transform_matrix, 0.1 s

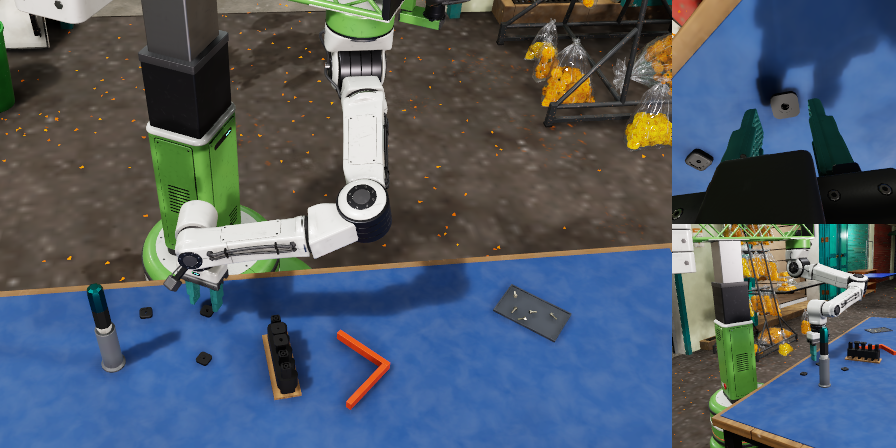R 164 -423 39, 1 0 -100, 100 -1 1, 44. Base. Camera 751 -1339 1275, -23 69 -68, 93 36 5
matrix: 0.013 1.000 0.008 0.164 1.000 -0.013 -0.002 -0.423 -0.002 0.009 -1.000 0.039; gripper: 0.044
base: 0.000 0.000 0.000

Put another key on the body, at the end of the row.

matrix: 0.014 1.000 0.006 0.164 1.000 -0.014 -0.005 -0.424 -0.005 0.006 -1.000 0.031
